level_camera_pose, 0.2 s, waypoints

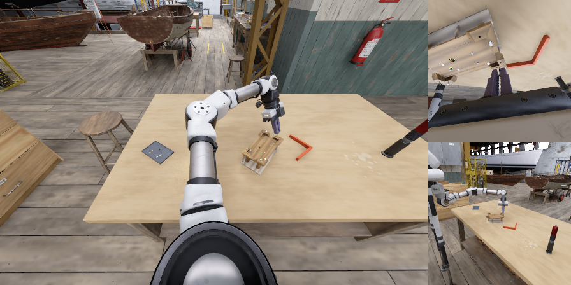R 305 457 523, 37 87 -32, 71 -4 71, 6. Base. Head 0 46. Camera 588, 0 72 69, 100 0 0
R576614381537587468571496571006 B500500500 E500500

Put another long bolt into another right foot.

R579616381536587467570498572000 E497504
